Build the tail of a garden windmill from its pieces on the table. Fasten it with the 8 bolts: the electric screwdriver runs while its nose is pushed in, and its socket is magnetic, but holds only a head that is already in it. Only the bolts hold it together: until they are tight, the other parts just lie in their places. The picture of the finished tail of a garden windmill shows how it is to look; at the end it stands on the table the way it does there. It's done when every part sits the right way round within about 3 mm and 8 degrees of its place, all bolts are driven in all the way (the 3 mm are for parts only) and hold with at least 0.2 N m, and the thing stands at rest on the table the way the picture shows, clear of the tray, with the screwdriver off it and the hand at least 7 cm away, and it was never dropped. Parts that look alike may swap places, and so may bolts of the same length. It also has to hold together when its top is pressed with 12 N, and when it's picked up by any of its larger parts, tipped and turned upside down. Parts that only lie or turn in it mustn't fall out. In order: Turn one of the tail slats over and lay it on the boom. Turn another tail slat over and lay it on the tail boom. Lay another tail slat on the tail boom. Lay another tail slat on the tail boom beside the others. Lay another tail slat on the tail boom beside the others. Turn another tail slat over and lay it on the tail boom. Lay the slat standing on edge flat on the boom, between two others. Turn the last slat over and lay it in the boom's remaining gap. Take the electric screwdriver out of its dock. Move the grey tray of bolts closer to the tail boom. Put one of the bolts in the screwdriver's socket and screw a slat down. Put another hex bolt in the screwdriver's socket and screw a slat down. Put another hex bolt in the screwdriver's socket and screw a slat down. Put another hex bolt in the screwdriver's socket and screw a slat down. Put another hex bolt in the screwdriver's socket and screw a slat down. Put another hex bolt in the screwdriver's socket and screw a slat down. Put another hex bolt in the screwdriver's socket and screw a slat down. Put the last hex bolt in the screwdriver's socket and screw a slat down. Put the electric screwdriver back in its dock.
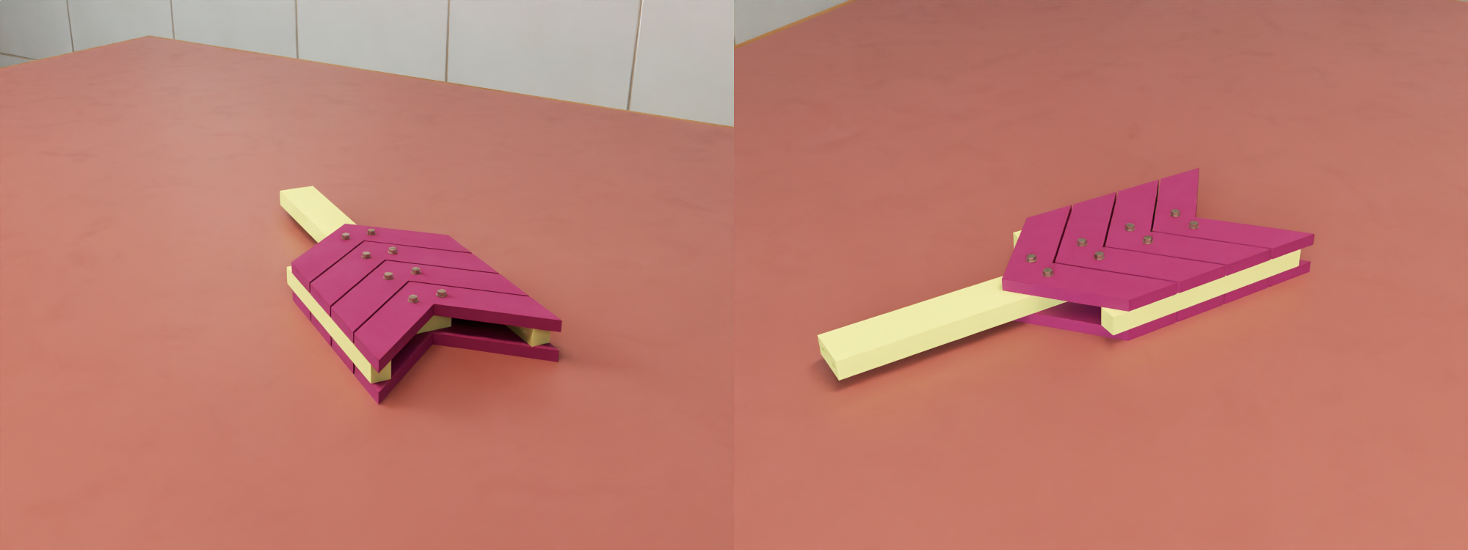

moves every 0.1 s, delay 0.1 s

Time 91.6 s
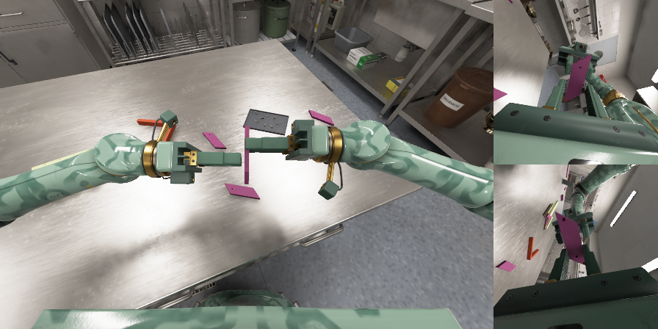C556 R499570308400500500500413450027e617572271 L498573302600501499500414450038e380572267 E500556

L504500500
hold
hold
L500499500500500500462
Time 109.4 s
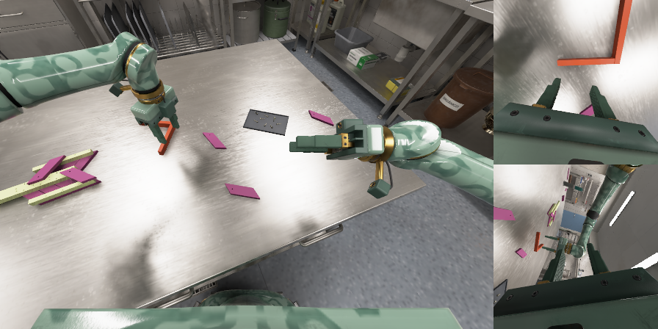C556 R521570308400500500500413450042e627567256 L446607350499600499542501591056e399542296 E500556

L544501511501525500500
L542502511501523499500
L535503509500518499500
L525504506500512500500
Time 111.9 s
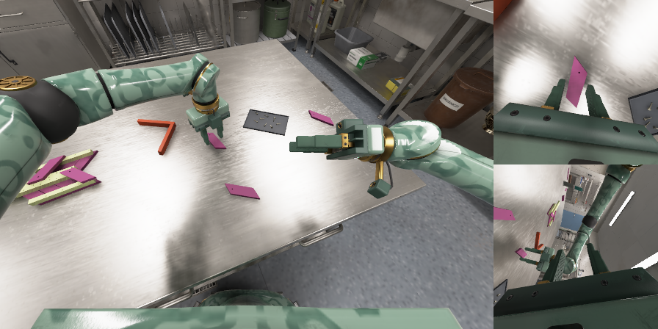C556 R522570308400500500500413450042e627567256 L473620355499600499580501560040e424548306 E500556

hold
hold
L500499500500500500460
hold
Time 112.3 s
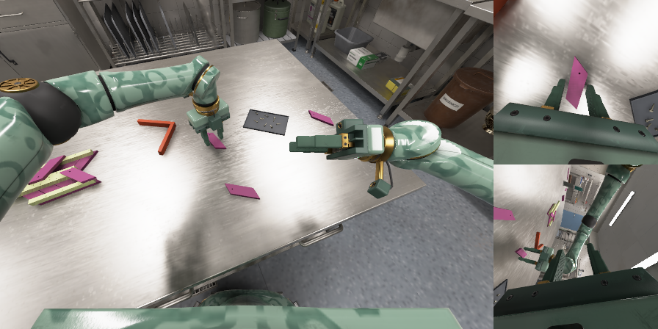C556 R522570308400500500500413450042e627567256 L473621355499600499580501560038e424549306 E500556

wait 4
L500500499
hold
hold
hold
L500498499
L500496499
L500491500
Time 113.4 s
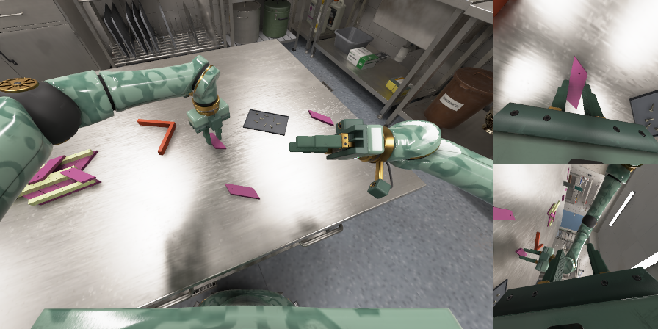C556 R522570308400500500500413450042e627567256 L473620355499600499580501560027e424549306 E500556

L500485501
L499481501
L499480499
L499482499
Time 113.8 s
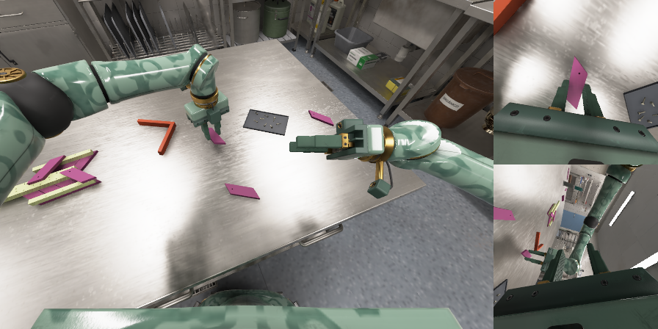C556 R522570308400500500500413450042e627567256 L473614355499600499580501559027e423546306 E500556

L500488499
L500494499
L500497500
hold
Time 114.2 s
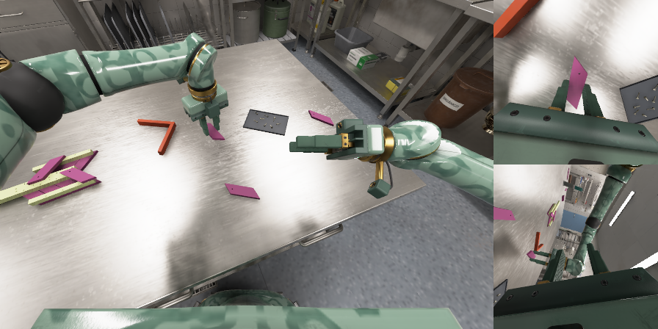C556 R522570308400500500500413450042e627567256 L473609355499600499580501560027e422542306 E500556

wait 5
E501500
E515498
E542495
E573491
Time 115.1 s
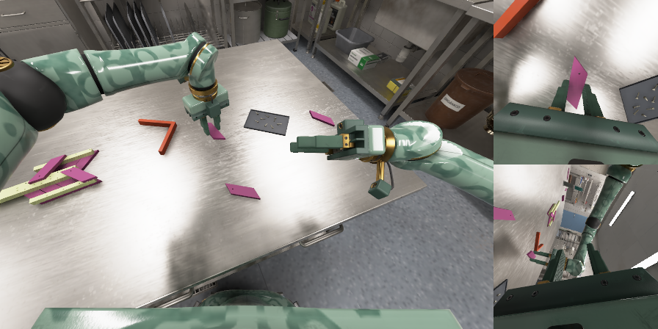C555 R523570308400500502499413450042e628567254 L475609356499600499581501558027e423542307 E501556

E595488
E598487
E581489
hold
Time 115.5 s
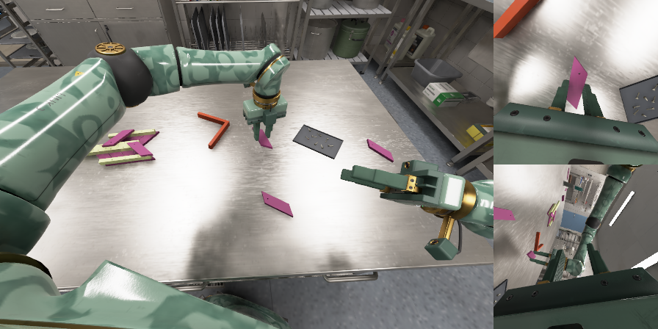C553 R547571295407500537482413453042e627568208 L519610356499600500596501526027e454543328 E521553

hold
hold
hold
hold
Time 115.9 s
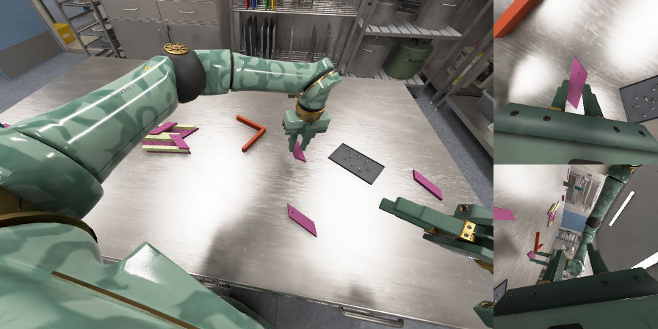C552 R557571286414500551475413457042e621568187 L539611351499600500599501510027e470544334 E531552

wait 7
L499499499
L495499500500499499500
L489498501500498499500
L479499503500497500500
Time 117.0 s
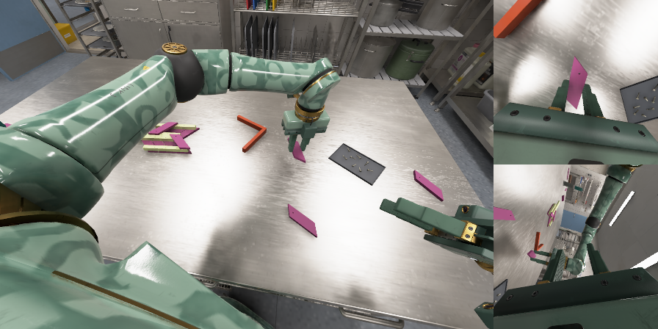C552 R557571285414500552475413457042e621568187 L538610351500600500599500511027e469544335 E531552

L470499504500496500500
L460499504500495500500
L453497505499493501500
L450496506499493501500
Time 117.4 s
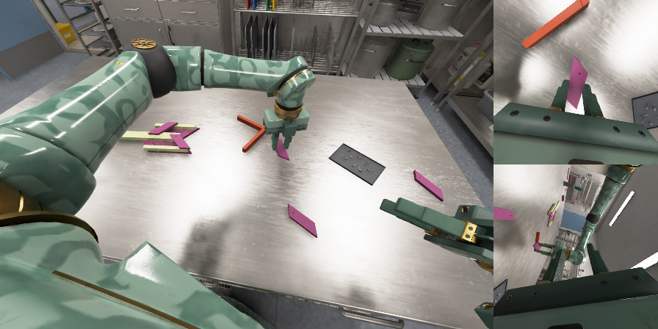C552 R557571285414500552475413457042e621568187 L523610353500600500598500518027e456543338 E531552

L452497505499493500500
L454498505499493500500
L455498506500494501500
L454498507500494501500
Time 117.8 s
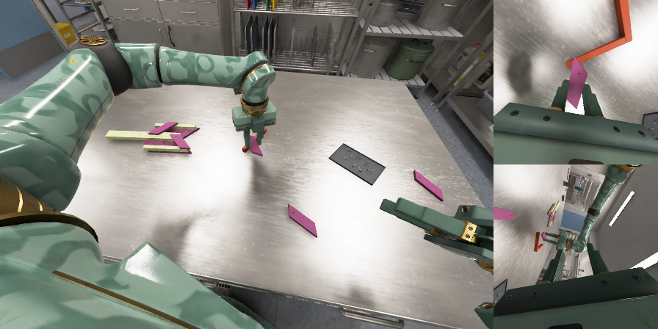C552 R557571285414500552475413457042e621568187 L503609356500600499596500528027e436542338 E531552

L452497507500493500500
L451497508499493500500
L451498508499493501500
L453498507500494501500
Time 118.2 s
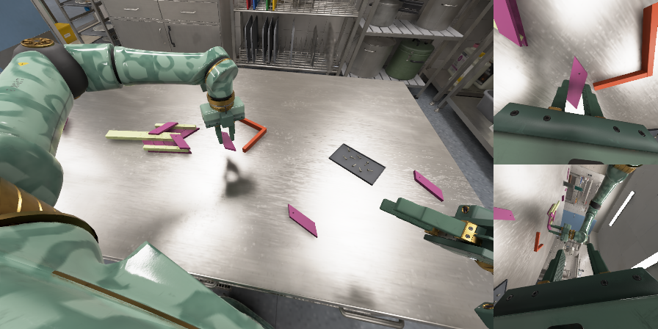C552 R557571285414500552474413457042e621568187 L482608359500600499593500538027e417541333 E531552

L453498505500494500500
L453497505500493500500
L454496506500493501500
L455497507500494501500
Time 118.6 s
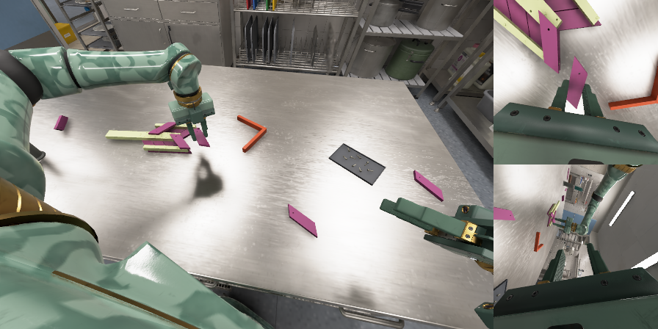C552 R557571285414500552474413457042e621568187 L461607362500600499588500547027e402541325 E531552

L455498506499494500500
L454498506499494500500
L454498506500494501500
L459503505500495501500
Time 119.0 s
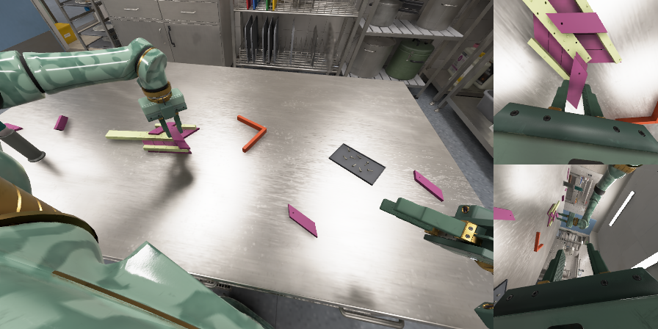C552 R557571285414500552474413457042e621568187 L440606365500600498583501555027e391540316 E531552

L466508505500496500500
L475511504
L482512502
L489509501
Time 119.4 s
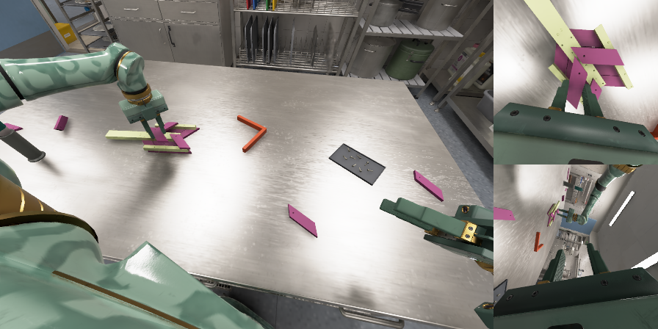C552 R557571285414500552474413457042e621568187 L427610367500600498581501559027e386541310 E531552

L493505501
L496503500
hold
hold
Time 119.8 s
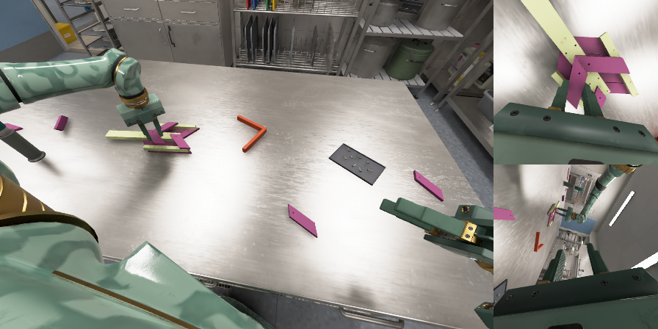C552 R557571285414500552474413457042e621568187 L424613367500600498581501559027e385541309 E531552

hold
hold
L500499500500499500500
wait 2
L501500499
L502501498501500500500
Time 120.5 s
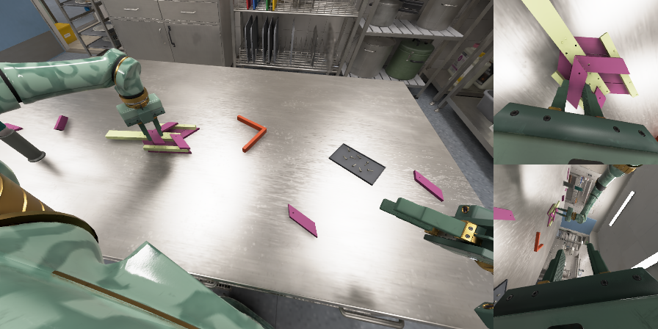C552 R557571285414500552474413457042e621568187 L424612368500600498580501560027e385541309 E531552

L502502498
L501504499
L500504500
L499503500
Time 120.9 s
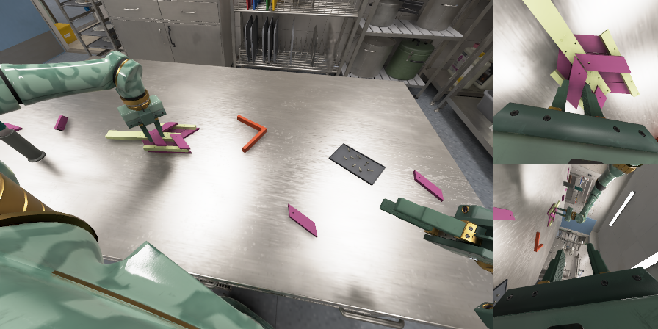C552 R557571286414500552474413457042e621568187 L425614367500600499580500560027e385541310 E531552

L499503500
L499504500
L500504500
hold
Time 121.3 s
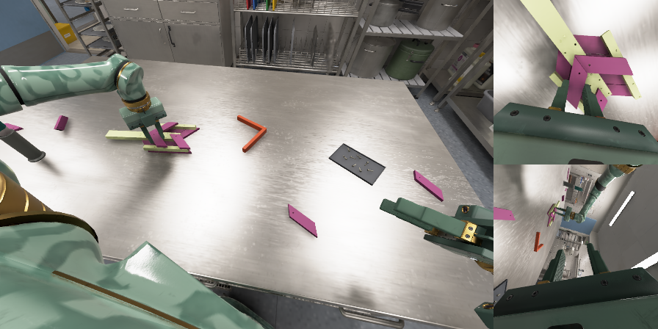C552 R557571285414500552474413457042e621568187 L424615367500600499580501560027e385541310 E531552

hold
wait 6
L500500500500500500514
L500500500500500500507
hold
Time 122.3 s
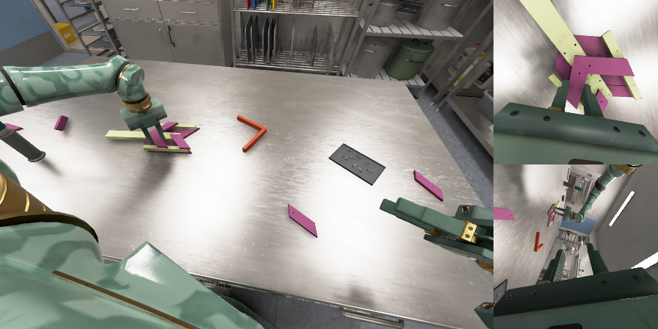C552 R557571286414500552474413457042e621568187 L425616367500600499580501560028e385541310 E531552

hold
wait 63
L500499499
L500496499
L500491499
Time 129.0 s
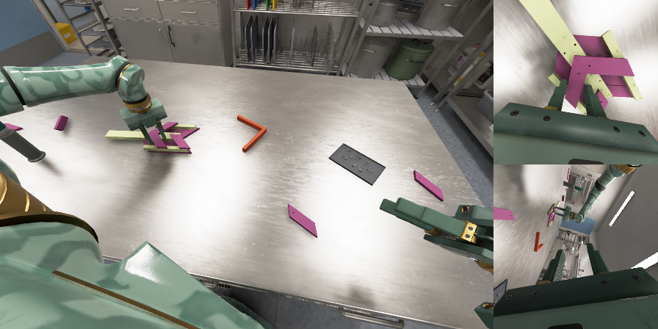C552 R557571285414500552474413457042e621568187 L425616367500600499580501560034e385541310 E531552

L501487499
L504484497500500500522
L513485491
L522487485500499500500
